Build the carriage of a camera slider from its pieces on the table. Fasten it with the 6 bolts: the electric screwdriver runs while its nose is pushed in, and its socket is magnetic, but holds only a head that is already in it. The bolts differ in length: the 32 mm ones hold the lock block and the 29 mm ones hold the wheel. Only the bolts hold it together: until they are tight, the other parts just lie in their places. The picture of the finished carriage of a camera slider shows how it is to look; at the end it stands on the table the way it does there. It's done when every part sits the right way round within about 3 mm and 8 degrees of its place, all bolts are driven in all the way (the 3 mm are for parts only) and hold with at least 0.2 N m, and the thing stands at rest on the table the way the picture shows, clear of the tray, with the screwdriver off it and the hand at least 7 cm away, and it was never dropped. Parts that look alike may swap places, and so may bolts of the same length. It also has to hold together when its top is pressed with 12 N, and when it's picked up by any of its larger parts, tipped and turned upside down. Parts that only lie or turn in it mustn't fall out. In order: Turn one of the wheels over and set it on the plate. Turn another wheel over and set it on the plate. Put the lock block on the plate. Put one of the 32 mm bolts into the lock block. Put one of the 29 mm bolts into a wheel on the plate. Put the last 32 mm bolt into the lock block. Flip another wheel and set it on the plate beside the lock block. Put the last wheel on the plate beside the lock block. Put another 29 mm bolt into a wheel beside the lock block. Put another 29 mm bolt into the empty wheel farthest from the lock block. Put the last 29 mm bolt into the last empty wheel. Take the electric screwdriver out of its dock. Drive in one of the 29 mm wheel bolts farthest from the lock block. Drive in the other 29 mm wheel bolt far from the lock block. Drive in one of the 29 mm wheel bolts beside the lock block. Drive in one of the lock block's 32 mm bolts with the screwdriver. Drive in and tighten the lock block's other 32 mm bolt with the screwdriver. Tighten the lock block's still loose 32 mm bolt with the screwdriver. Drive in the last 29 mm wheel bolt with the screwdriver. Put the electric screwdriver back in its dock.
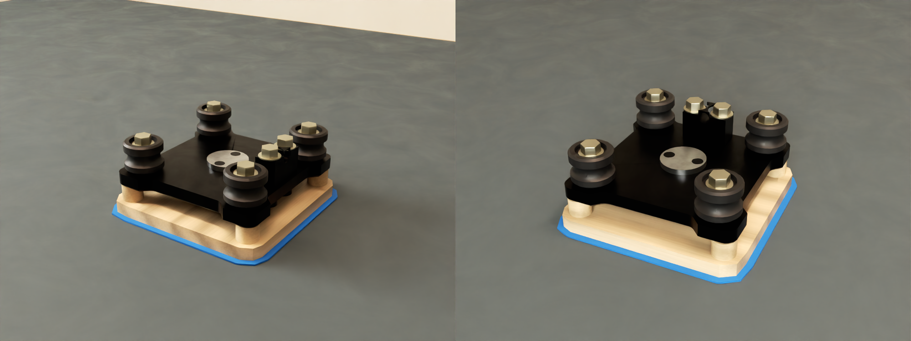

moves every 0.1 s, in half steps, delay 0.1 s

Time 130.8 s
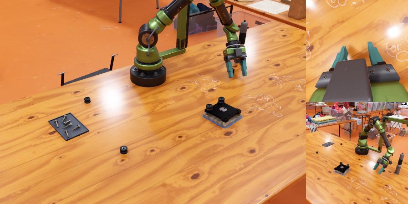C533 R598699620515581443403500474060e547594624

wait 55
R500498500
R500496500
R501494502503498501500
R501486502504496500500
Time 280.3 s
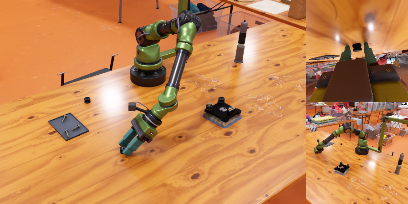C533 R474700489434571474537500407039e530613563

hold
hold
hold
hold
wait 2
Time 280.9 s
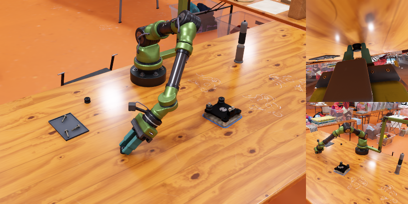C533 R474700489434571474537500407025e530613563

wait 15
R500498500
R500494500
R503486501501500497500
R510478502504502494500
R520478503506504486500
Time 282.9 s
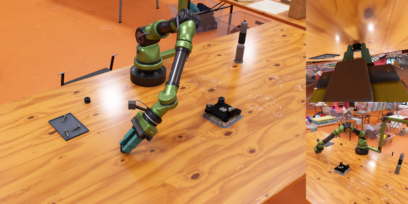C533 R475697489436573475536500407025e528610564

R528480506509504478500
R536484509510504472500
R542490512510506468500
R544494511510506468500
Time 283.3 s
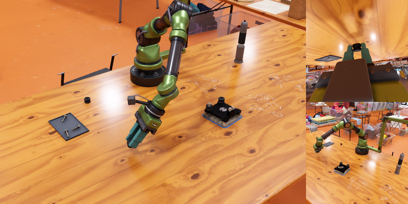C533 R482694491451586483533500406025e520602565

R545496509512506467500
R546496510511506465500
R546496510510506466500
R546498510510506466500
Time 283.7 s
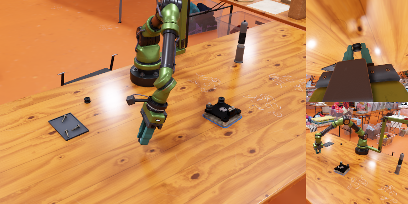C533 R492693493474596492529500404025e511599565

R547498509510506466500
R547498509510506466500
R545500509510506466500
R545502509508506467500
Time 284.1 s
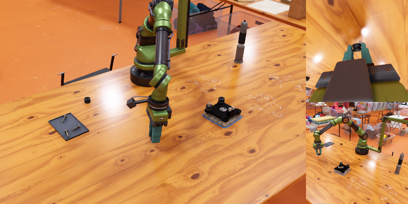C533 R504693495502600501524500403025e504598564

R545502509508506467500
R545500509507506465500
R545500509507506465500
R547502509507506465500
